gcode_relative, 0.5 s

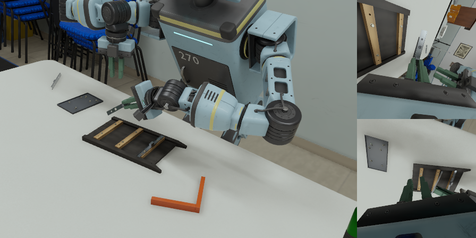R 417 -127 949, -1 -1 -100, -48 88 0, 19. L 459 -30 888, 1 -88 -48, 7 -47 88, 7. Base. Camera 1208 744 1461, -69 -52 -50, -63 77 8

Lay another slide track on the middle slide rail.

T1 G91 G1 X-5.9 Y-34.5 Z-12.3 A0.2 B0.0 C34.1 S19.1
T2 G91 G1 X11.2 Y19.2 Z-22.7 A42.0 B1.1 C4.2 S0.2
